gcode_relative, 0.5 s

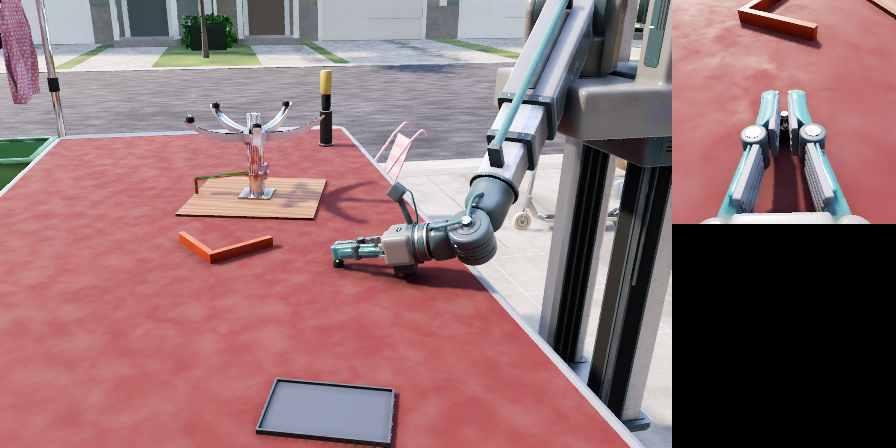R 581 225 32, 83 -50 -24, -52 -85 0, 6. Base. Camera 783 1169 456, -19 -91 -36, -98 20 0

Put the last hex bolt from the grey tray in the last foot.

G91 G1 X-0.3 Y0.0 Z1.5 A0.0 B0.0 C0.0 S0.3
